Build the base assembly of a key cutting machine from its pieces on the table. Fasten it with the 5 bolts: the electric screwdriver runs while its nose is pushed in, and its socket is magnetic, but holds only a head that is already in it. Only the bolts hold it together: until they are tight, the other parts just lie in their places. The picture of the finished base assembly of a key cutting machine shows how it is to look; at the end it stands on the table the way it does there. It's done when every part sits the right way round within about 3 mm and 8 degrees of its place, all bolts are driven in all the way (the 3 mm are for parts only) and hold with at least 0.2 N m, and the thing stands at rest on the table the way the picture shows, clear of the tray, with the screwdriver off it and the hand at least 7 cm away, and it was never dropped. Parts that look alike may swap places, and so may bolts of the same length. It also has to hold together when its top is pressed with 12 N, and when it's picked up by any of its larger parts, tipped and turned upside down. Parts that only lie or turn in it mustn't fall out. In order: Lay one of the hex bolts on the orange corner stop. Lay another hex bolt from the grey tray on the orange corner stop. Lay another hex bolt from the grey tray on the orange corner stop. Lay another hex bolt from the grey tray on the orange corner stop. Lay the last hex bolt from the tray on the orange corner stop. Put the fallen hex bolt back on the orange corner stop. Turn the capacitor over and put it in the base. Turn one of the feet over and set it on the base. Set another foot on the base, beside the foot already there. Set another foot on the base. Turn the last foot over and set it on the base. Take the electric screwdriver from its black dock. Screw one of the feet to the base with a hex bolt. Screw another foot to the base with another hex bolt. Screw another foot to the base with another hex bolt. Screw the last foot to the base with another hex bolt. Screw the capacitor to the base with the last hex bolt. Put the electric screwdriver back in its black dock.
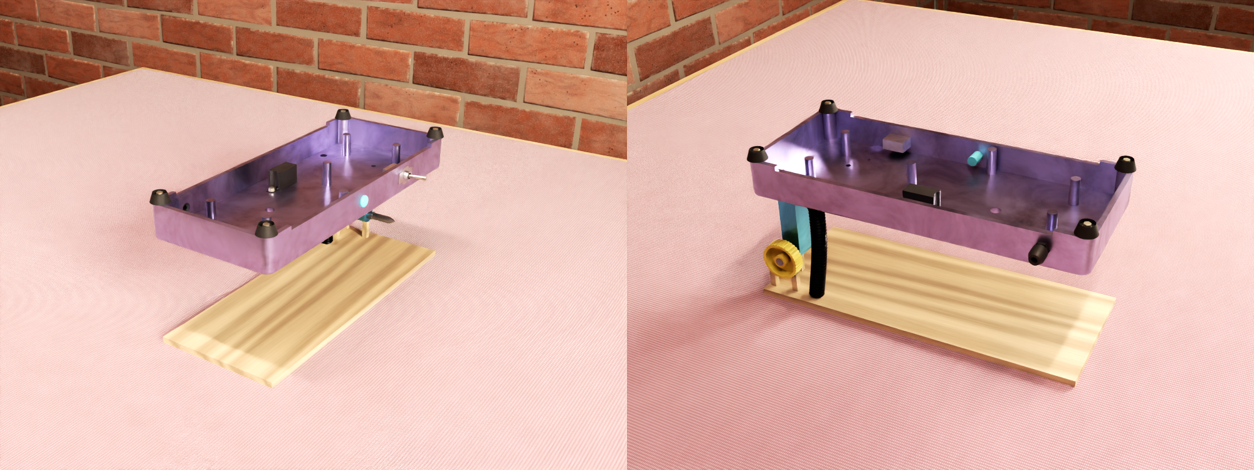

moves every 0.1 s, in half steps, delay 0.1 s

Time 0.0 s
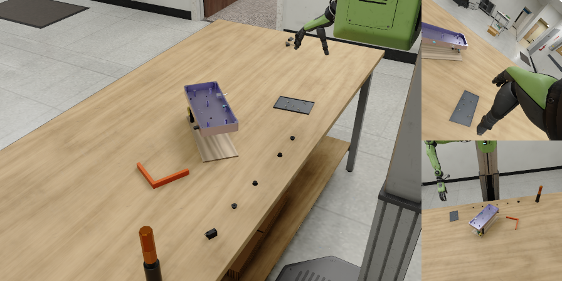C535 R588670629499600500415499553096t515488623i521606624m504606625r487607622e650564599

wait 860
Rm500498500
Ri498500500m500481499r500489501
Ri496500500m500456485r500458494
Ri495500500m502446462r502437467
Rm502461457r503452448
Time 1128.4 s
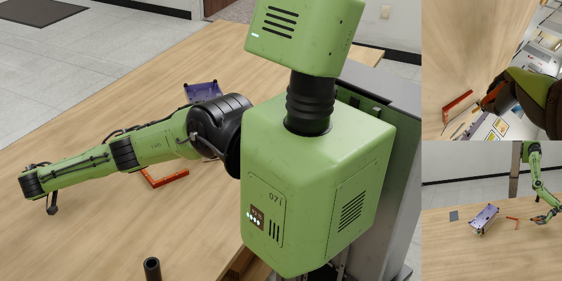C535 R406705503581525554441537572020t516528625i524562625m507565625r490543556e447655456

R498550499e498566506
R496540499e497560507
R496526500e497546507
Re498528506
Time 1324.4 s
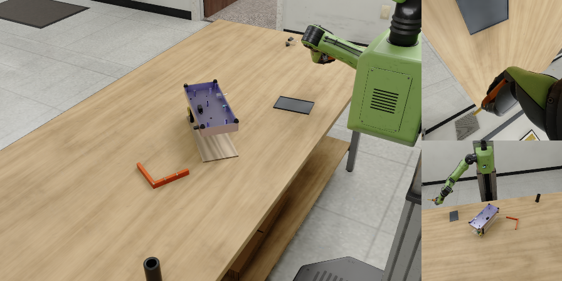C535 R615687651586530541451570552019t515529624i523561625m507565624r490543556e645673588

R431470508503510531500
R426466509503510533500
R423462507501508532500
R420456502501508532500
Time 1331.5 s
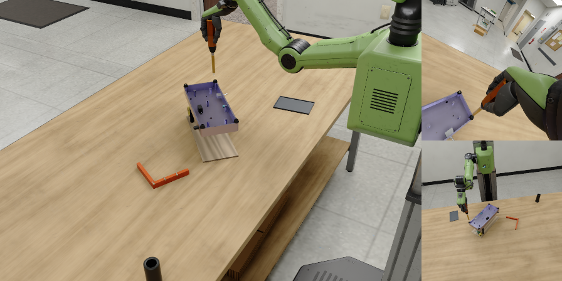C535 R495653621494600498428497569019t516529624i524561625m507565624r490543556e563651574

hold
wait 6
R502506501t502525491i497489496m499485493
R506520502502502501500t502523492i498490497
R506524502t502522493i498491497m499486494
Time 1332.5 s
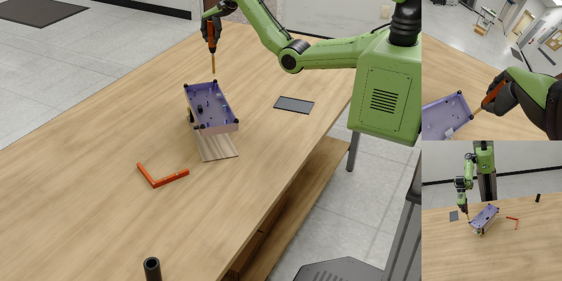C535 R496655621494600499428497569019t516529624i524561625m507565624r490543556e563651574

R504518501t502521493m499487494
R502510501
Rt501520493i498492497
Rt501520494m499488495
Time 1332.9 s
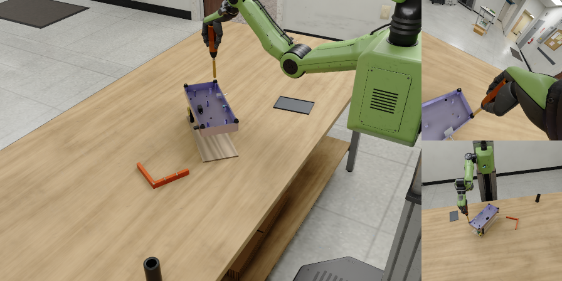C535 R496659621494600499428496570019t516529624i524561625m506565624r490543556e564655574

hold
Rt501519494
hold
R501498498m500489495
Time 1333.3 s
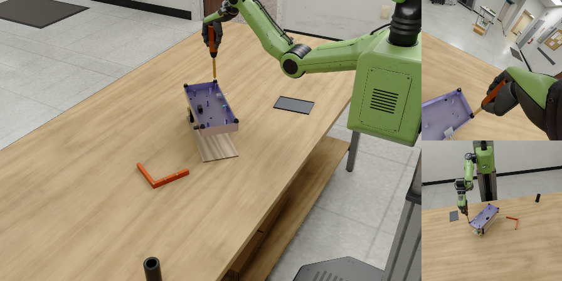C535 R496659621494600499429496570019t516529624i523561625m506565624r490543556e564655574

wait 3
Rt500519494
hold
hold
Ri499493498
hold
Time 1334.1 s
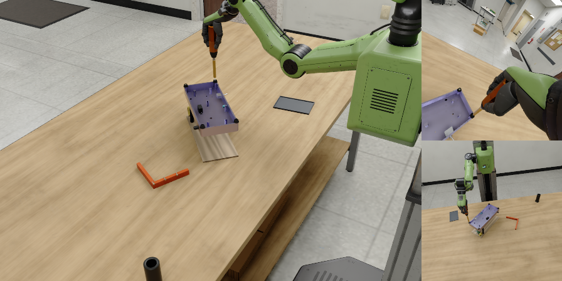C535 R496659621494600499428496570019t516529624i524561625m506565624r490543556e564655574

hold
hold
hold
hold
hold
Rt500519494
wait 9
Rt499519494
hold
hold
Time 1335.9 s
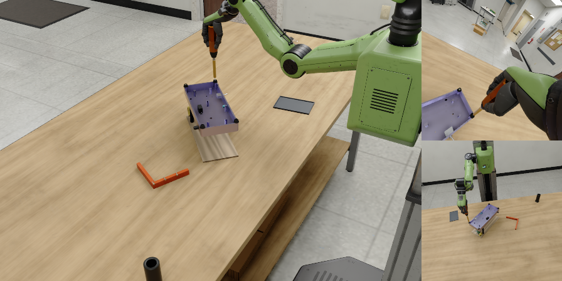C535 R496659621494600499428496570019t515529624i524561625m506565624r490543556e564655574

Rt501519494
hold
hold
hold
hold
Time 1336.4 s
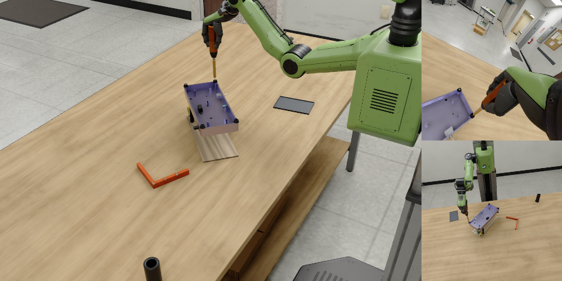C535 R496659621494600499428496570019t515529624i524561625m506565624r490543556e564655574

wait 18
Rt502519494
hold
hold
Rm500489496
hold
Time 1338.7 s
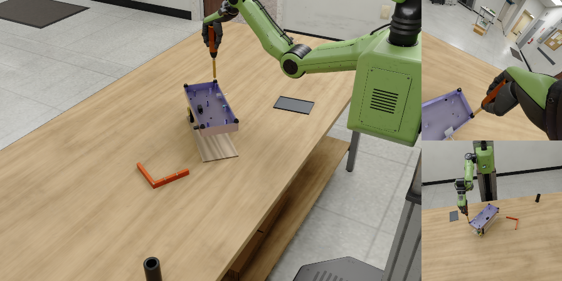C535 R496659621494600499428496570019t515529624i524561625m506565624r490543556e564655574

hold
Ri499492497
hold
hold
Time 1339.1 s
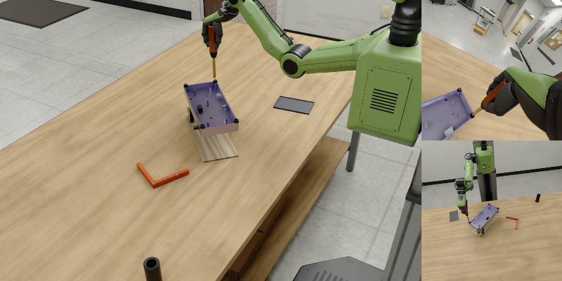C535 R496659621494600499428496570019t515529624i524561625m506565624r490543556e564655574

Ri498493498
hold
hold
Rt501519494
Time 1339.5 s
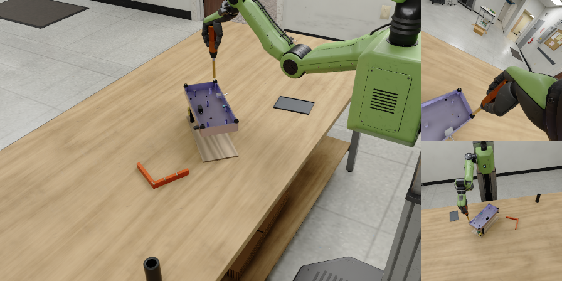C535 R496659621494600499428496570019t515529624i524561625m506565624r490543556e564655574

hold
hold
hold
hold
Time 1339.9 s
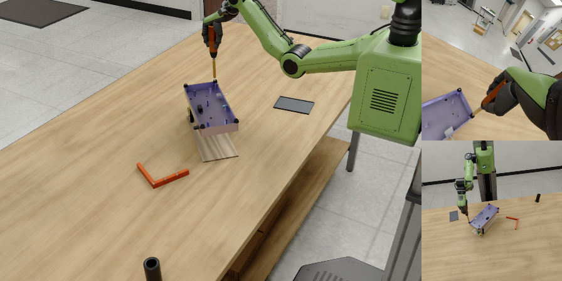C535 R496659621494600499428496570019t515529624i523561625m506565625r490543556e564655574

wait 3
Rt500519494
hold
hold
Rt501519494
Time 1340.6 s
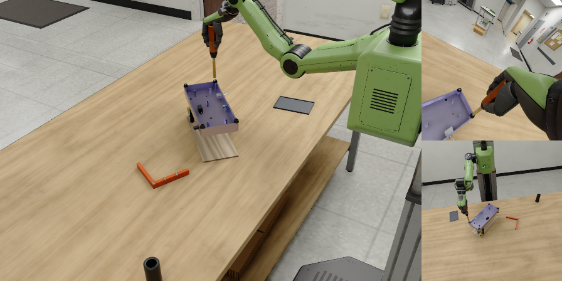C535 R496659621494600499428496570019t515529624i523561625m506565625r490543556e564655574

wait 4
Rm500489495
hold
hold
hold
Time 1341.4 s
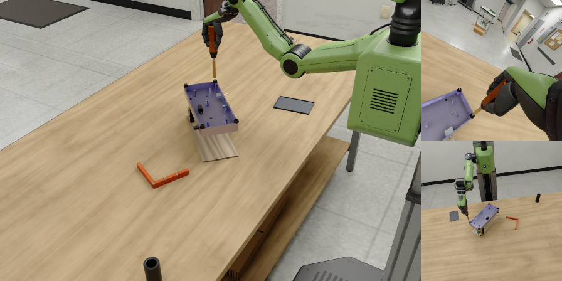C535 R496659621494600499428496570019t515529624i523561625m506565624r490543556e564655574

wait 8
Rt502519494
hold
hold
hold
hold
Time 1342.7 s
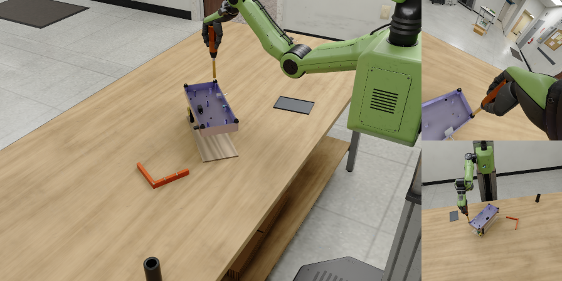C535 R496659621494600499428496570019t515529624i523561625m506565624r490543556e564655574

hold
hold
hold
hold
hold
hold
hold
hold
hold
hold
hold
hold
hold
hold
hold
Rt501519494
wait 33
Ri499493498
hold
hold
hold
hold
hold
hold
hold
hold
hold
hold
hold
hold
hold
hold
hold
hold
hold
hold
hold
hold
hold
hold
R503496499
R505496498502500501500
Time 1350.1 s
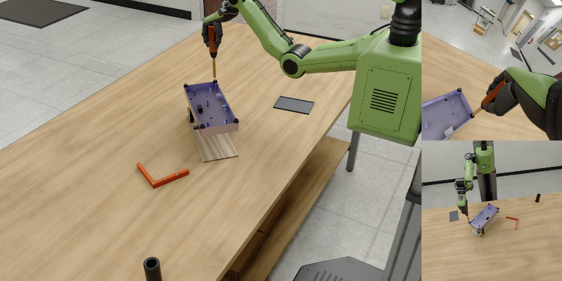C535 R496659621494600499428496570019t515529624i524561625m506565624r490543556e564655574

R505498498
R503500499502500501500
R500500500
R500500500
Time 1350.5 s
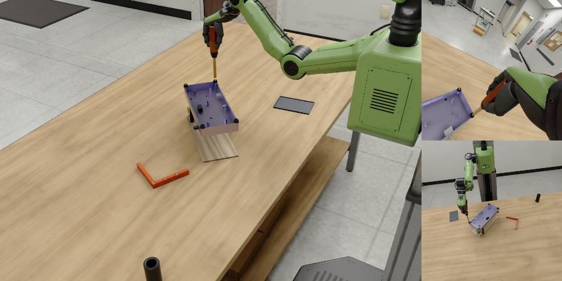C535 R497659621493600500428495570019t515529624i524561625m506565624r490543556e565656574

R502500501
R502502501
hold
R501500498
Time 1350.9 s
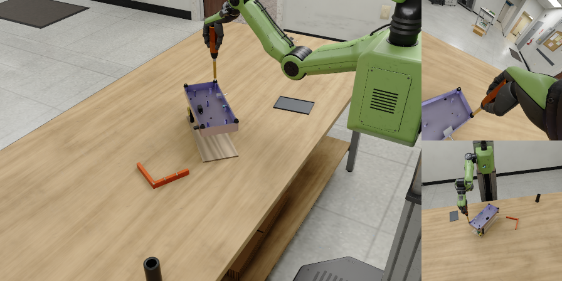C535 R497660621493600500428495570019t515529624i524561625m506565624r490543556e565657573

R501500498
hold
hold
R500500500
hold
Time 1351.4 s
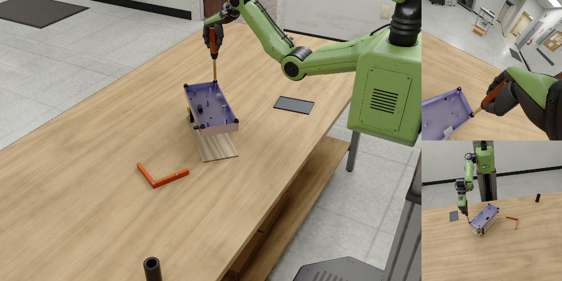C535 R497660621493600500428495570019t515529624i524561625m506565624r490543556e565657573

R503500499
hold
R500500500
hold
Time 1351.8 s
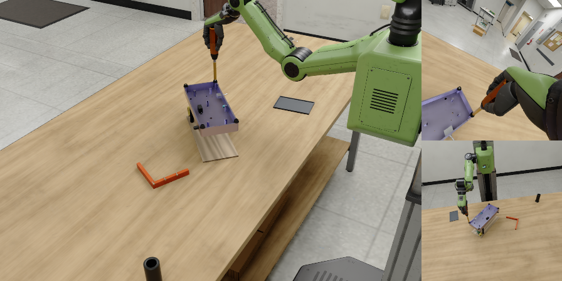C535 R497661621493600500428495570019t515529624i524561625m506565624r490543556e565657573

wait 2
R501500498
hold
R500502500
hold
Rm499489495
hold
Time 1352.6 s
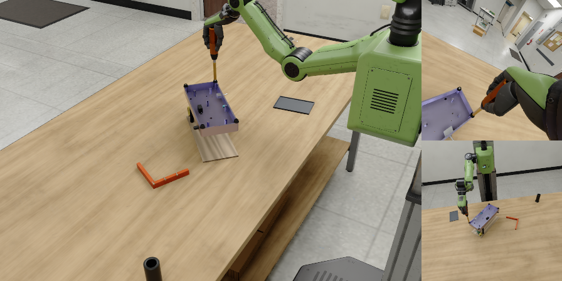C535 R497661621493600500428495570019t515529624i524561625m506565624r490543556e565658573

hold
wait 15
Rt500519494
hold
hold
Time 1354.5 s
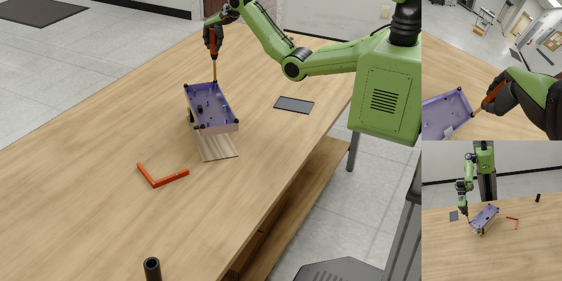C535 R497661621493600500428495570019t515529624i524561625m506565624r490543556e565658573

hold
Rm500489496
hold
hold
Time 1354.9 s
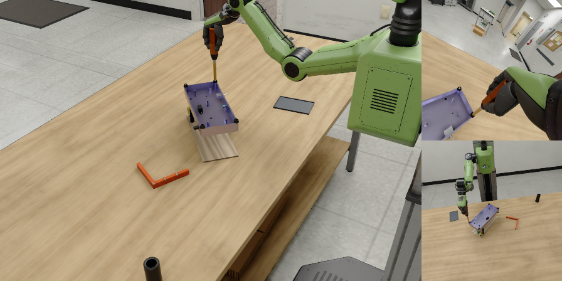C535 R497661621493600500428495570019t515529624i524561625m506565624r490543556e565658573

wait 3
Rt501519494
R500504500t502526490i498489496m500486494
R500506500t502528489m500485493
Rt502529489i498487496m499483493
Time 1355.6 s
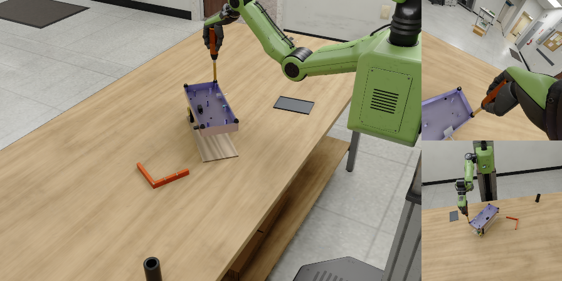C535 R497661621493600500428495570019t515529624i524561625m506565624r490543556e565658573

R500508500
hold
Rt502530488i498488495
R500508500
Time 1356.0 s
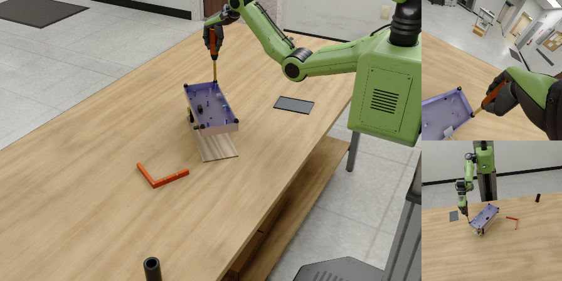C535 R497661621493600501428494570018t515529624i524560625m505565624r490543556e566658573

hold
R499510502
hold
hold
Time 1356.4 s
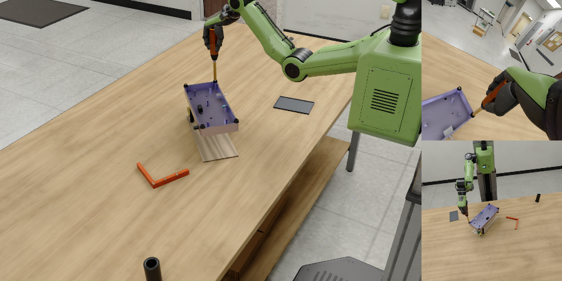C535 R497662621493600501429494570018t515529624i524560625m505565624r490543556e566658573

hold
hold
R498510499
hold
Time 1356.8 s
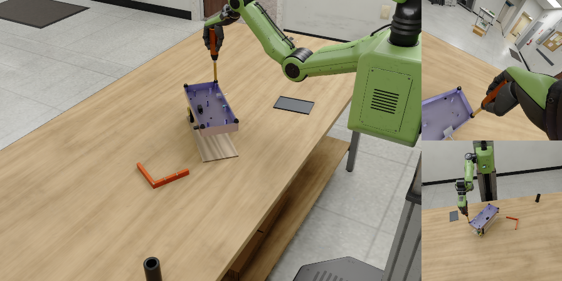C535 R497662621493600501429494570018t515530624i524560625m505565625r490543556e566658573

hold
Rt503529489
hold
R500510500
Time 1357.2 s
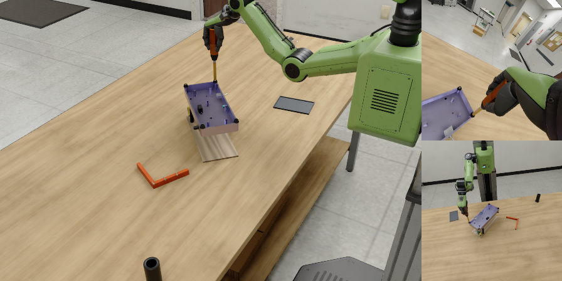C535 R497662621493600501428494570018t514530624i524560625m505565625r490543556e566658573

hold
hold
R497512501t503529489
hold
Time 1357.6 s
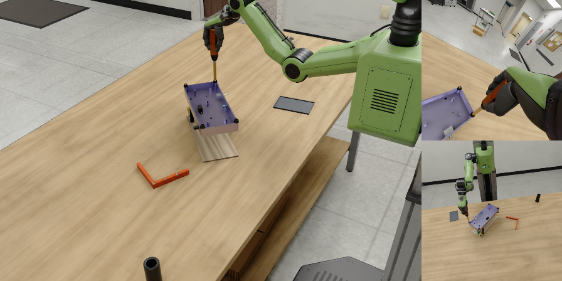C535 R497662621492600501428494570018t515530624i524560625m505565625r490543556e566658573

R500510500
hold
hold
Ri497487495
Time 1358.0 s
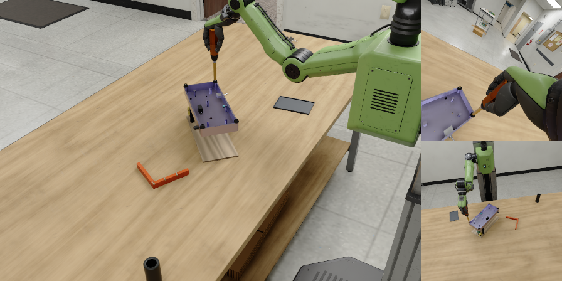C535 R497662621493600501428494570018t515530624i524560625m505565625r490543556e566659573

Rm500483492
hold
hold
hold
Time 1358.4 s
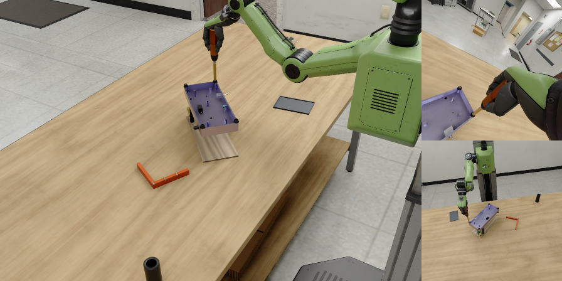C535 R497662621493600501428494570018t515530624i524560625m505565624r490543556e566659573

hold
R499510502
hold
hold
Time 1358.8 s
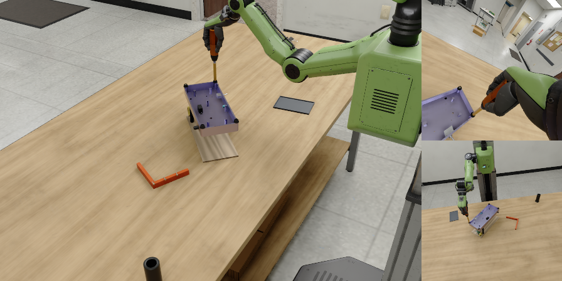C535 R497663621493600501428494570018t515530624i524560625m505565624r490543556e566659573

hold
hold
hold
hold
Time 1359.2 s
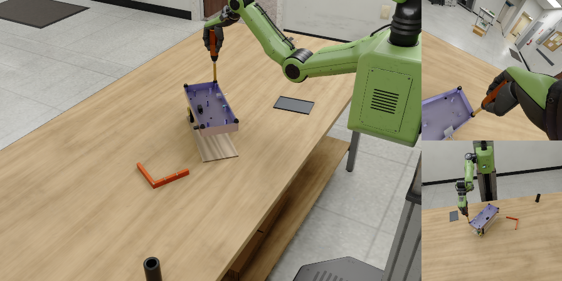C535 R497663621493600501428494570018t515530624i524560625m505565624r490543556e566659573

hold
hold
hold
hold
